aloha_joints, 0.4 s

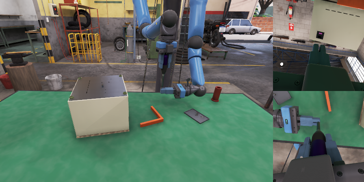R joints -44 32 78 0 -110 0, 464 157 268, -1 0 -100, 70 -71 -1, 31. L joints 27 8 41 92 -88 49, 457 160 112, 49 -87 0, 87 49 0, 3. Torso joints 802. Base. Camera 1181 369 492, -78 -42 -46, -47 88 1
[0.478, 0.139, 0.711, 1.600, -1.542, 0.853, 0.03, -0.770, 0.561, 1.358, 0.004, -1.920, -0.003, 0.33, 0.802, 0.000, 0.000, 0.000]

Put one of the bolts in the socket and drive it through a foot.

[0.478, 0.138, 0.715, 1.600, -1.541, 0.856, 0.06, -0.771, 0.543, 1.359, 0.004, -1.903, -0.002, 0.23, 0.802, 0.000, 0.000, 0.000]
